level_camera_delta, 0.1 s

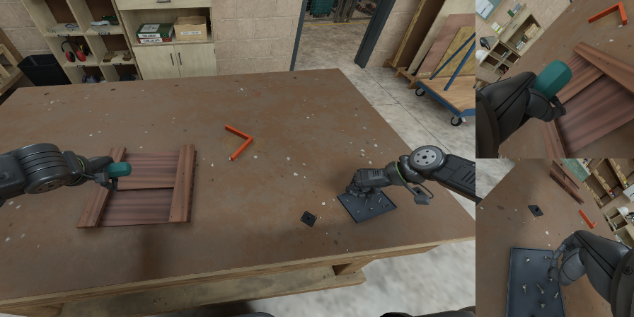R 357 564 338, 0 100 0, -95 0 30, 0, tips 15 34 89, 16 45 91, 6 37 56, -9 35 50, -18 34 45. L -324 471 322, 4 100 -3, 6 -3 -100, 0, tips 14 -25 105, 17 -31 98, 5 -36 69, -9 -32 67, -19 -31 65. Base. Camera 595, 0 76 65, 100 0 0

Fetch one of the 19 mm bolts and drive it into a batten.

R463495485500503500500t500502499i500499499m500500500r500500500l500500500 L550493503487494490500t503478494i503514490m500499494r500499488l501498485 B500500500
